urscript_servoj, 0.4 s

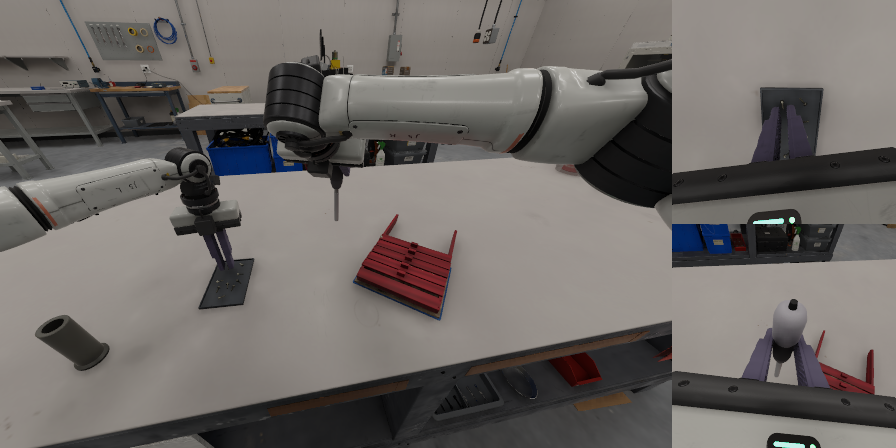R joints 113 3 -95 83 -122 88 89, 624 16 262, 81 -14 -57, -17 -99 0, 29. L joints 94 41 -96 71 -85 89 47, 562 301 29, -2 -1 -100, 31 -95 0, 10. Torso joints 217. Base. Camera 158 3 443, 82 3 -57, 4 -100 0
servoj([1.9791, 0.0544, -1.6560, 1.4401, -2.1242, 1.5425, 1.5552]) # right
rq_move(196) # right
servoj([1.6412, 0.7203, -1.6738, 1.2318, -1.4867, 1.5507, 0.8252]) # left
rq_move(234) # left
set_torso([0.217])
set_base([0.000, 0.000, 0.0000])

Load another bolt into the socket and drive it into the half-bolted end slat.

servoj([1.9799, 0.0547, -1.6552, 1.4412, -2.1244, 1.5436, 1.5555]) # right
rq_move(216) # right
servoj([1.6257, 0.7306, -1.6767, 1.2494, -1.4991, 1.5261, 0.8240]) # left
set_base([0.000, 0.000, 0.0005])
